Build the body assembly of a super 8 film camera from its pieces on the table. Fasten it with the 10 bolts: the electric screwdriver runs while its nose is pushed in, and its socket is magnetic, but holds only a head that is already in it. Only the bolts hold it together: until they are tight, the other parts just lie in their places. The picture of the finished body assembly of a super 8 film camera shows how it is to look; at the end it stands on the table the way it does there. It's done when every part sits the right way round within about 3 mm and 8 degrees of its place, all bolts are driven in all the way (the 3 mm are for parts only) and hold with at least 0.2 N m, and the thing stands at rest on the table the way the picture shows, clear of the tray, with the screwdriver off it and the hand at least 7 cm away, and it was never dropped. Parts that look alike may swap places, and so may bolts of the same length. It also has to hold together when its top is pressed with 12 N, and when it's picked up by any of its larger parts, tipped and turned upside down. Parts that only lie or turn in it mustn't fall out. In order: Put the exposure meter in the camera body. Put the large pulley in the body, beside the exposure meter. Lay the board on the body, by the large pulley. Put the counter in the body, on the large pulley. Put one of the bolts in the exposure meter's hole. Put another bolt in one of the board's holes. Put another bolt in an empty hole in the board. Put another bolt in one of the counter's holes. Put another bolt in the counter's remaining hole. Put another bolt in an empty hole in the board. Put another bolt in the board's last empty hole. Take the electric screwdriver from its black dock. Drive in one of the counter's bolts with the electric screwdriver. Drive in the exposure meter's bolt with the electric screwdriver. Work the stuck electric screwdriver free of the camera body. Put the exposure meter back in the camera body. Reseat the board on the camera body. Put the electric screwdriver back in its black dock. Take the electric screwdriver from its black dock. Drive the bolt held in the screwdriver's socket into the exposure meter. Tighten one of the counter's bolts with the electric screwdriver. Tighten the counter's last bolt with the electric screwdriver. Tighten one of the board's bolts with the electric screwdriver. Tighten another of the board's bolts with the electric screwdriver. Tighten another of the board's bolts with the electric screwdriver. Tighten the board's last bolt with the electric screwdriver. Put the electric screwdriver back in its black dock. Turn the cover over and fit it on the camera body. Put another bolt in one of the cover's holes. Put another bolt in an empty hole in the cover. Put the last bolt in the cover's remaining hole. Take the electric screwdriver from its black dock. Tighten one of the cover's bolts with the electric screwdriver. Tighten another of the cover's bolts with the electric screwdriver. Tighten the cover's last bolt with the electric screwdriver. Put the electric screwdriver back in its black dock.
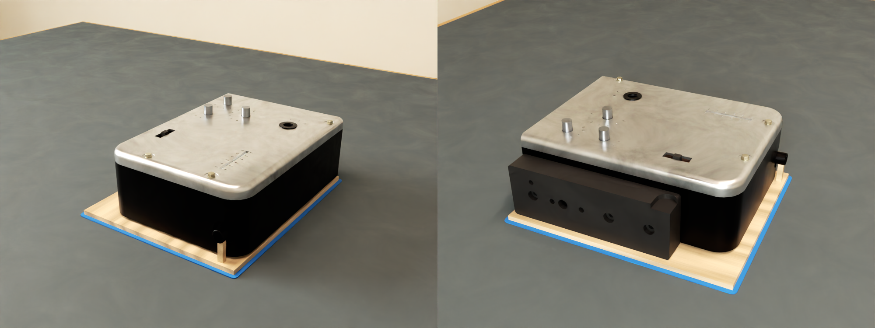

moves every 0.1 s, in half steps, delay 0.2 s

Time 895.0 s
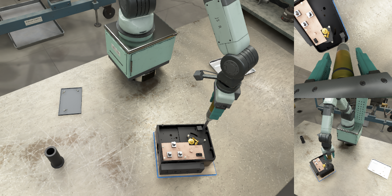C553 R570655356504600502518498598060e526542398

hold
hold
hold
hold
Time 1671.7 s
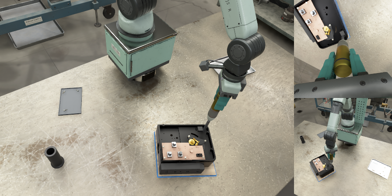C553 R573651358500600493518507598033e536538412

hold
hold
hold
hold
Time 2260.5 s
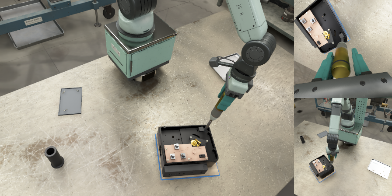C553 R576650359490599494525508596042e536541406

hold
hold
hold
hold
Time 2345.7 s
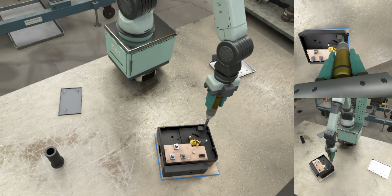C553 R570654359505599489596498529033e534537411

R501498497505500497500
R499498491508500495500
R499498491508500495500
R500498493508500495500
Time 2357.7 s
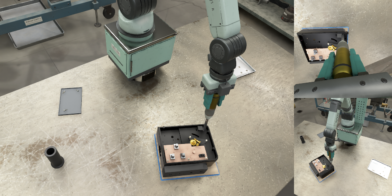C553 R568653358510599489595493529034e530536411

R500498493
R500498496506500499500
R497498499503500498500
R496498505501500497500
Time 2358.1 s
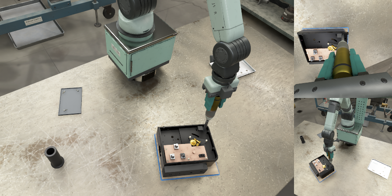C553 R569653357509599492596494529033e531537409

R495500510497500495500
R493500511495500496500
R495500510495500496500
hold
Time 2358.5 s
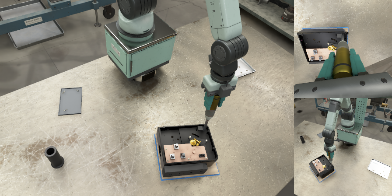C553 R568653359510599488595493529033e530535411

R498500501503500498500
R498500497506500499500
R500500493509500499500
R502498492510500501500
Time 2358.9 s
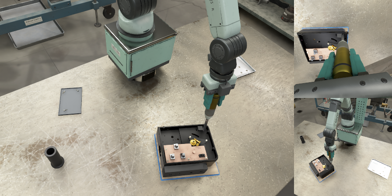C553 R568653359510599488596493529033e530535411

R500498493507500500500
R500498496506500499500
R497498499503500498500
R495500508499500498500
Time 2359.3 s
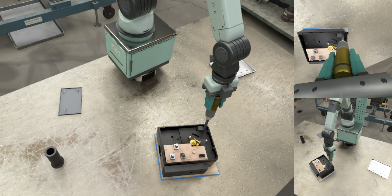C553 R569653357509599492596494529033e531536409

R495500510498500497500
R495500510497500495500
R495502510498500497500
R495500508
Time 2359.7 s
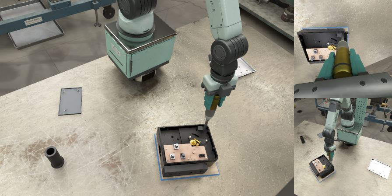C553 R568653358510599489596493529034e530536411

R497500502
R498498497507500500500
R500498493510500501500
R500498493510498501500
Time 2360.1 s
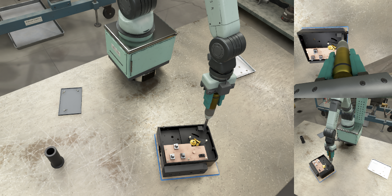C553 R568653359511599487596493529034e530535412

R501500494510500501500
R500500496507500500500
R498500501503500498500
R495500508501500497500
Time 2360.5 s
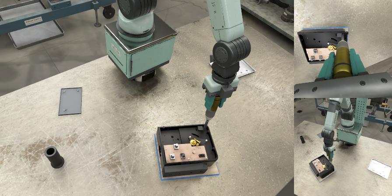C553 R569653357509599492596494529033e530536409

R495500508498500497500
R496500505
hold
hold
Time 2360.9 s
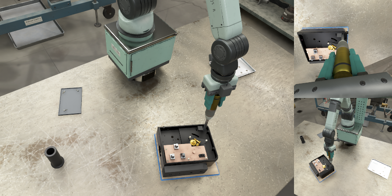C553 R569652358510599489596493529034e530536411

hold
R497498502
hold
hold
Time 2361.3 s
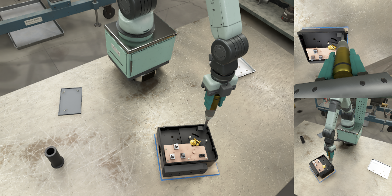C553 R568652358510599489596493529033e530536411

hold
hold
hold
hold
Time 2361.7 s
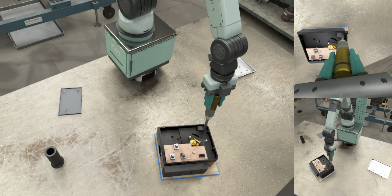C553 R568652358510599489596493529033e530535411

hold
R497504499503500498500
R496502500502500496500
R495500503497500495500
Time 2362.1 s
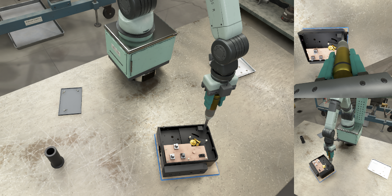C553 R568652358510599490595493529033e530536410

R494500506497500495500
R496500505
R497500502
R500498496504500500500
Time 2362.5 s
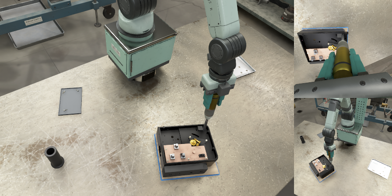C553 R568652359512599489595492529033e529535411

R502498492507500500500
R501498490510500501500
R502498492509500499500
R501498494
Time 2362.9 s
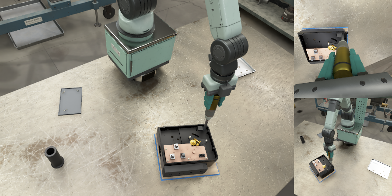C553 R568652357510599492596492528034e529536409

R499498498
R498498504498500497500
R495500508495500496500
R494500509494498494500
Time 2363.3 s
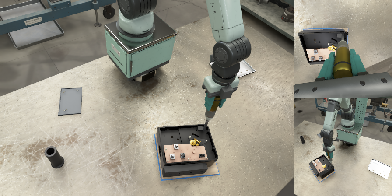C553 R568652357510599493596493528033e530537409

R494500509
R496500505500500496500
hold
R501498497506500499500
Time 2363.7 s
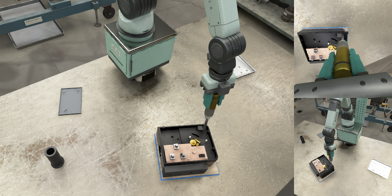C553 R568652359512599488595492529033e529535411

R502498492510500501500
R505498492508500502500
R503498493507500500500
R501498494
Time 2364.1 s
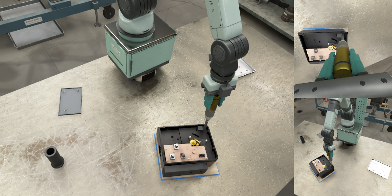C553 R568652358510599492596492529034e529536410

R499498498
R498498504498498497500
R495500508495500496500
R496500509495500496500
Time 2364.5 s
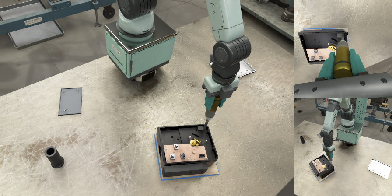C553 R568652357510599493596492528033e530536409

R495500508497500495500
R494500506
hold
R499498498506498499500
